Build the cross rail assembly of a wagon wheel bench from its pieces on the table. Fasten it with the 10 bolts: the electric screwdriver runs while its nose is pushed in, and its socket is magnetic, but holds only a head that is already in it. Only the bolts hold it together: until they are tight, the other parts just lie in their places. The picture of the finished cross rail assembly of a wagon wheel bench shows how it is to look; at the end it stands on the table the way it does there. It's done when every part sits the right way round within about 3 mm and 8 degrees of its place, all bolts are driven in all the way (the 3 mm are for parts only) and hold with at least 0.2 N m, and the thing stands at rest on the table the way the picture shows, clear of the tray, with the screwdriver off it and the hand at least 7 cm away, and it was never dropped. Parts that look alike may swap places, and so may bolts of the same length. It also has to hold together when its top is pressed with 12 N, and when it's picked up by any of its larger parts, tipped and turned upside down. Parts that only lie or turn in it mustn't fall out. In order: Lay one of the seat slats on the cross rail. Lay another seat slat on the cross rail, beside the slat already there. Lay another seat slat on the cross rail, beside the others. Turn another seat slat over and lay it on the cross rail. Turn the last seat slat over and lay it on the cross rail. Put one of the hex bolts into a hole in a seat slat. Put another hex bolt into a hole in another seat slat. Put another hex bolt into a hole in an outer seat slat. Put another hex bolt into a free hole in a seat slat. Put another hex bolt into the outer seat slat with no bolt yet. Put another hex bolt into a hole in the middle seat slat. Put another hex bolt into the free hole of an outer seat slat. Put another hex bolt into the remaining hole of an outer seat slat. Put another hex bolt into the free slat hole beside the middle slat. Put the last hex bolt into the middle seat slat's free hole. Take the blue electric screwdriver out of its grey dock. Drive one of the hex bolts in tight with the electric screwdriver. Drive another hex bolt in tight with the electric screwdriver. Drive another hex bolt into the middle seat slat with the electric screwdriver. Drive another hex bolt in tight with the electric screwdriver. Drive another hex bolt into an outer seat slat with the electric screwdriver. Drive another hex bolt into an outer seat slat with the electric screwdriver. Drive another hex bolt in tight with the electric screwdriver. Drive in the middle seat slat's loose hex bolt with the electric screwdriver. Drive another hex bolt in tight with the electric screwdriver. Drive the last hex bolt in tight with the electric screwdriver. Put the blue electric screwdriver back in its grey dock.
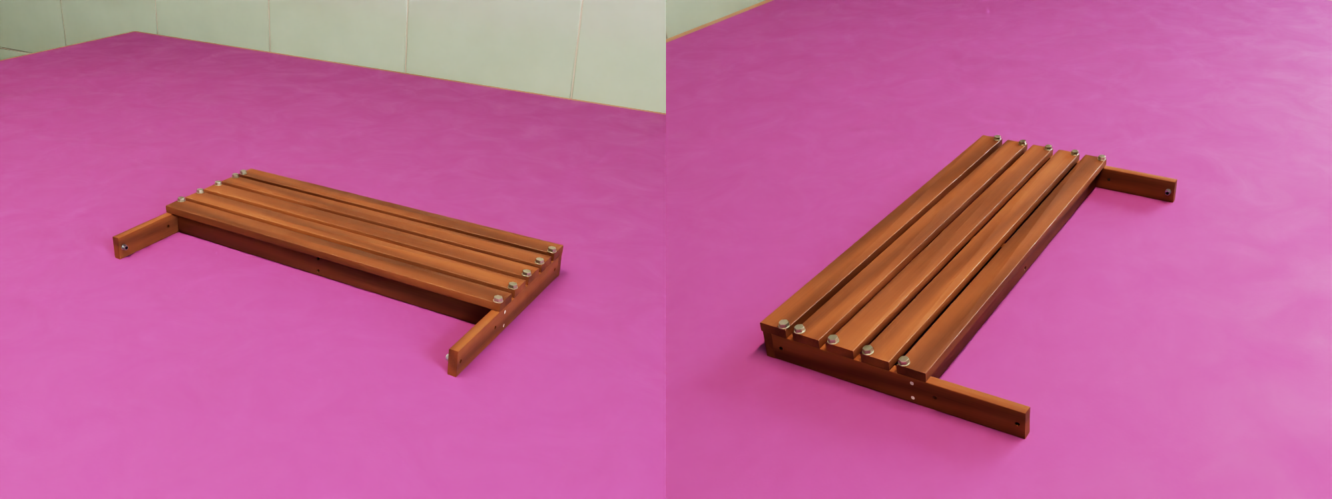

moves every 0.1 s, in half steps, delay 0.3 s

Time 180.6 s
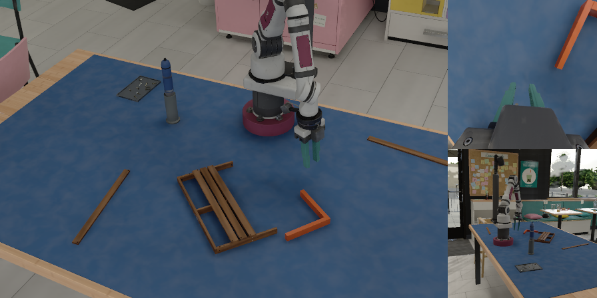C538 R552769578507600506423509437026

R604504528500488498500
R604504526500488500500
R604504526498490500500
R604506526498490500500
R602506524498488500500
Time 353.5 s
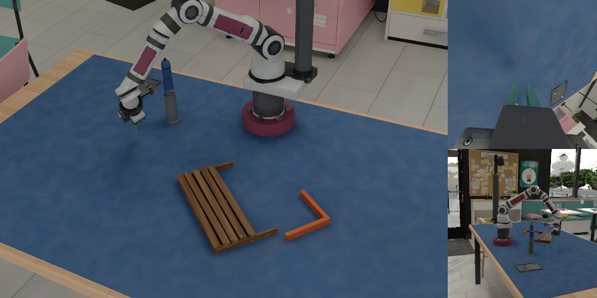C538 R411769638497587549455455577015

R478506602480562518500
R486506602480562518500
R492508602482560518500
R496506602484558520500
R502508602486558520500
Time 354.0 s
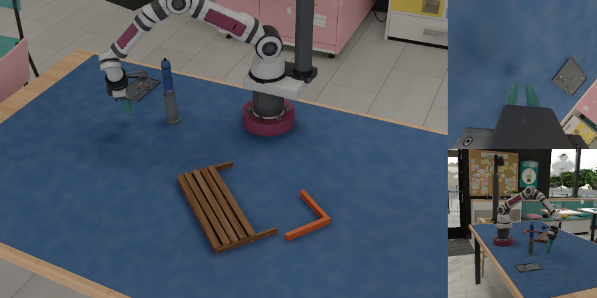C538 R404770661506595531506469595015

R508508600486556520500
R510508600488552518500
R512508594488548518500
R510514578492540514500
R508518558494530512500
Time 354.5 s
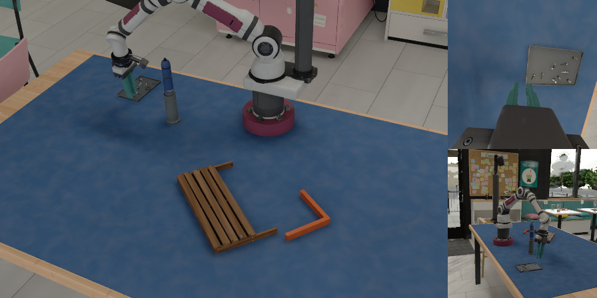C538 R404772688501599513558489581015

R506520534498518506500
R504518514500508502500
hold
hold
R500500500
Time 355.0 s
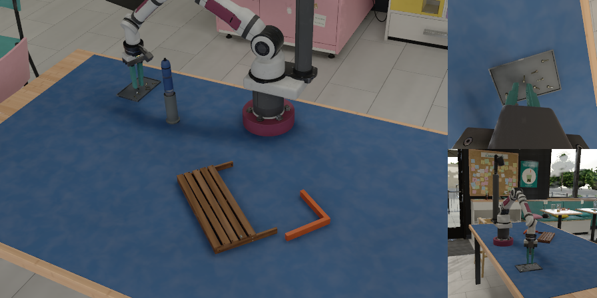C538 R406777704494600507579500562015

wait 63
R500502500
R500506500500498500500
R500508500
R500508500
R500508500
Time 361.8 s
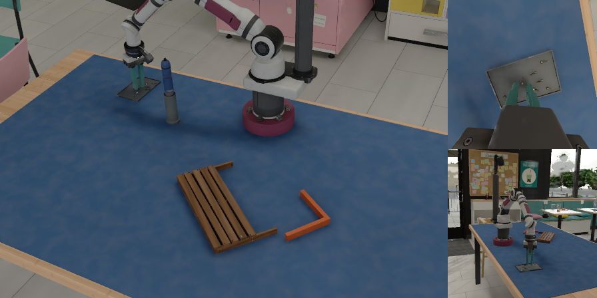C538 R406778704494600507579500562015

R500508500500500500485
R500506500
hold
hold
hold
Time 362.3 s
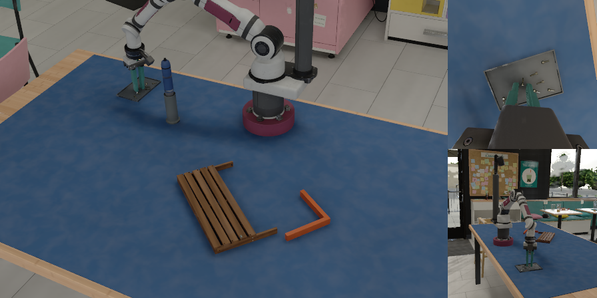C538 R406780704494600507578500562015

hold
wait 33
R500496500
R500484500
R500472498
R502466490498500498500
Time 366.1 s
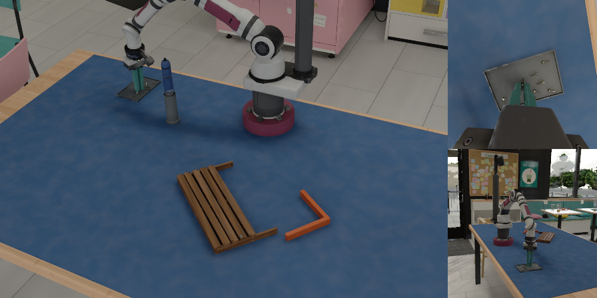C538 R406779704494600507578500562006

R504468472494500496500
R510478448488500490500
R514486424482500486500
R518490404476500482500
R521492390472500480500
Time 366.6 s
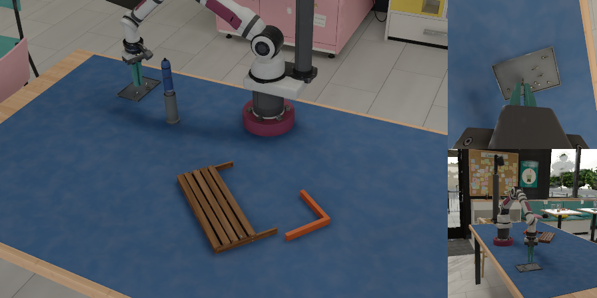C538 R407772698497600503578500562006

R525492386470502480500
R527492386470502480500
R529492384470500480500
R531492384470500478500
R533492384470500478500
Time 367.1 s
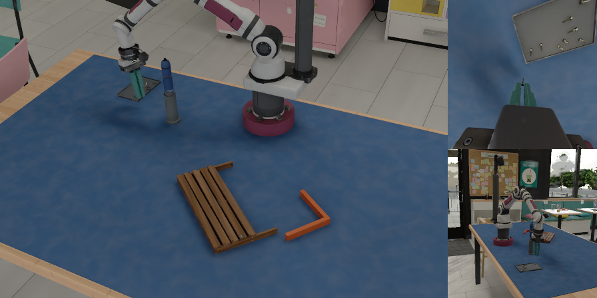C538 R413770670514597481579501562006

R535490384470500478500
R539492386470502478500
R543492388470502478500
R545492392470500480500
R547494392470500480500
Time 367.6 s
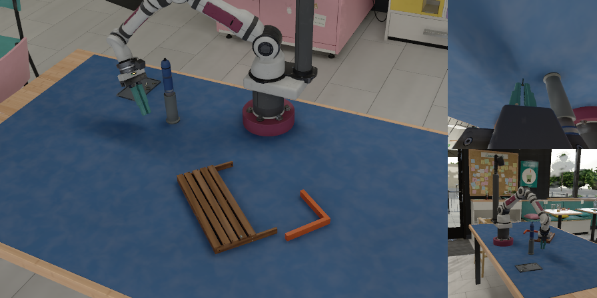C538 R423767640531585458579501561006

R550496394472502478500
R554496396472502478500
R556494398470502480500
R558494402470502480500
R560494402470502478500
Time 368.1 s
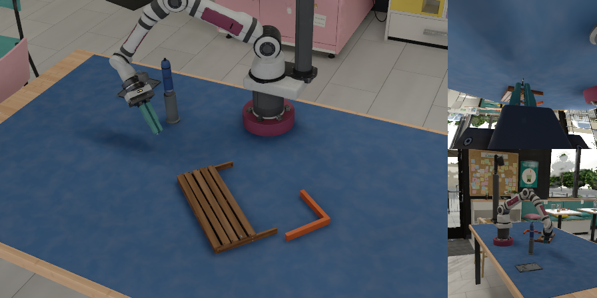C538 R438765610547563438579501561006

R560494404472500480500
R560496408472500480500
R554502420476502482500
R540512440482502486500
R526518460488502492500
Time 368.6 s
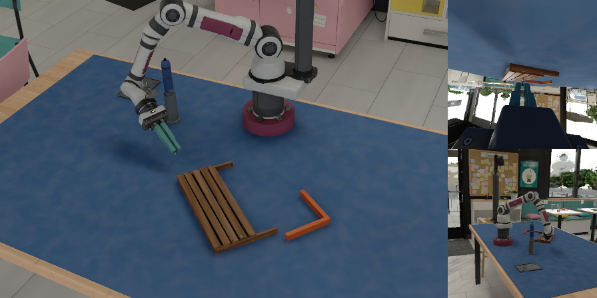C538 R454764585556537426580501560006

R514520480494502496500
R506516492
hold
R500502500500500500500
hold
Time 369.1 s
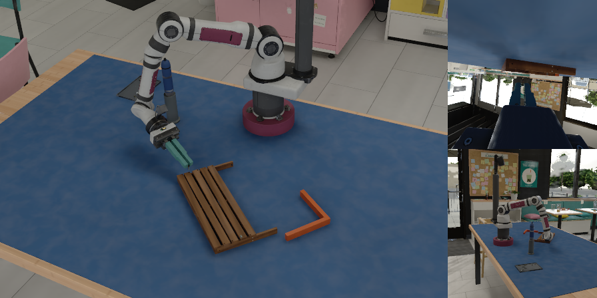C538 R459768577557528423580501560006

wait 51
R498504500498498500500
R498506500496498502500
R500510500
R500512500
R500510500
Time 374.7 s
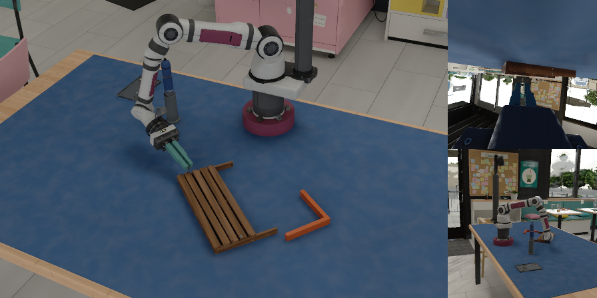C538 R459769577558527423580502560006

R500506502498500500500
R500504502
R502504502
R502504500
R500504500
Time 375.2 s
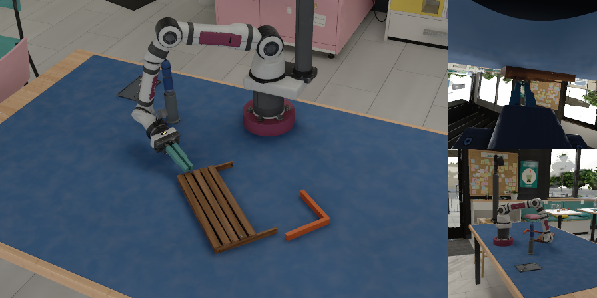C538 R459771578557526422580503560006

R500504500
hold
hold
hold
hold
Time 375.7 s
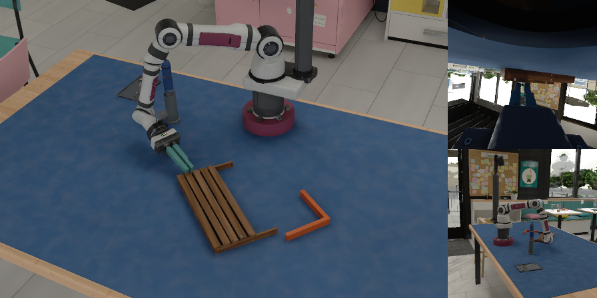C538 R459772578558526422580503560006

hold
hold
hold
hold
hold
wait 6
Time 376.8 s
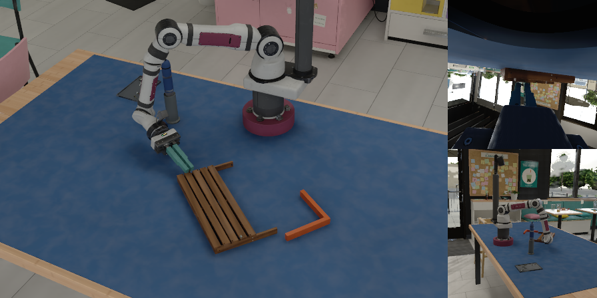C538 R459772578558526422580503560006

hold
hold
hold
hold
hold
hold
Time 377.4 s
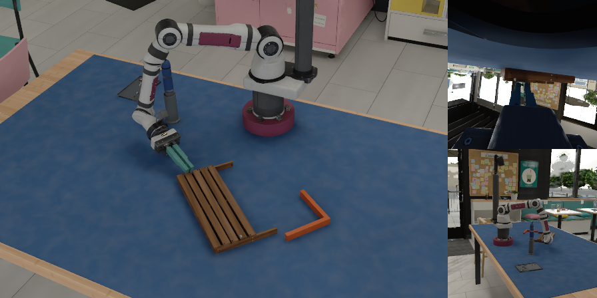C538 R459772578558526422580503560006

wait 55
R500500500500500502514
R500500500500500502506
hold
R498500500
R498496500
R500486500
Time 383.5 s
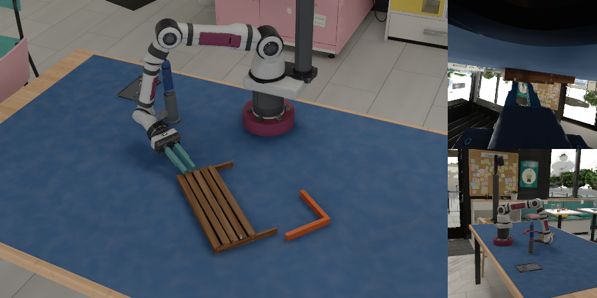C538 R459772578557526422580504560012

R500476504500498500500
R496470510500496502500
R486476524500490508500
R472490544498482516500
R462500566496474524500
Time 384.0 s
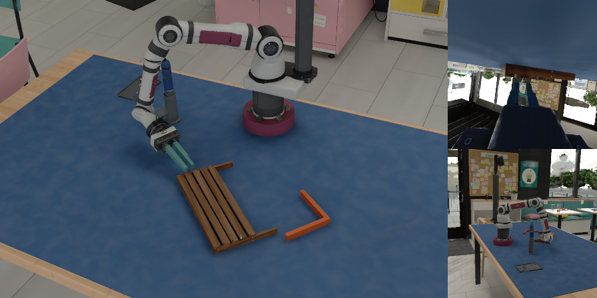C538 R459768578558527423579504561012

R454504584496468530500
R448506594496464534500
R446508598496462536500
R446510598496460536500
R446510600496460536500
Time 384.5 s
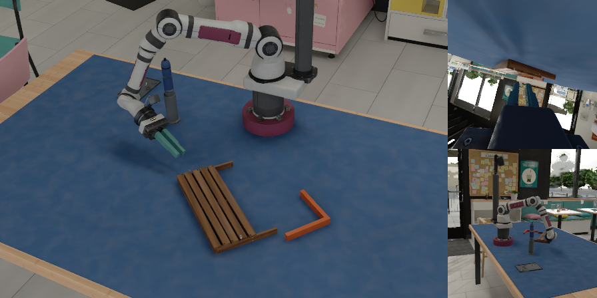C538 R448766597567539437559523577012

R448510604496462538500
R452510606496462538500
R454510606496460536500
R454510606496460536500
R457508608498460538500
